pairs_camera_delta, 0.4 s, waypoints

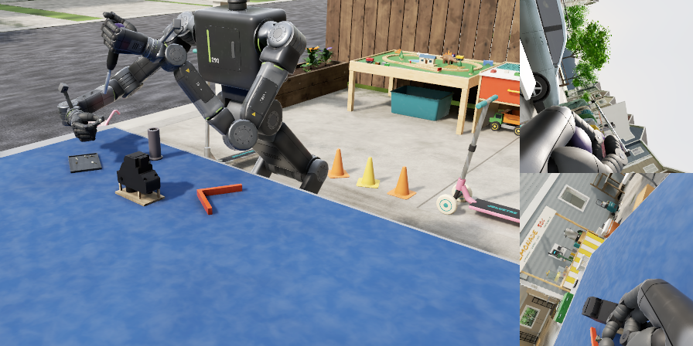R -489 -155 1730, 95 2 -32, -28 53 -80, 0, tips 18 40 106, 19 53 108, 7 44 69, -10 41 61, -22 40 56. L -441 -436 1568, -78 -61 14, 40 -30 87, 0, tips 36 -63 103, 20 -36 70, 5 -34 69, -9 -30 65, -22 -31 60. Base. Camera 1423, 0 -93 -38

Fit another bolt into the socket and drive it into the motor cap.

R: position x=+10 y=-9 z=-12 rotation rx=-10.2 ry=-6.5 rz=-5.3 thumb thumb_x=+0 thumb_y=+0 thumb_z=+0 index index_x=+0 index_y=-1 index_z=-1 middle middle_x=+0 middle_y=+0 middle_z=+0 little little_x=+0 little_y=+0 little_z=-1 | L: position x=-4 y=-6 z=+5 rotation rx=+0.3 ry=+0.4 rz=+1.1 thumb thumb_x=-1 thumb_y=-2 thumb_z=-1 index index_x=+1 index_y=-10 index_z=-15 middle middle_x=-1 middle_y=-10 middle_z=-9 ring ring_x=-1 ring_y=-11 ring_z=-11 little little_x=+1 little_y=-9 little_z=-12 | base forward=+0 left=+0 turn_left=+0.0
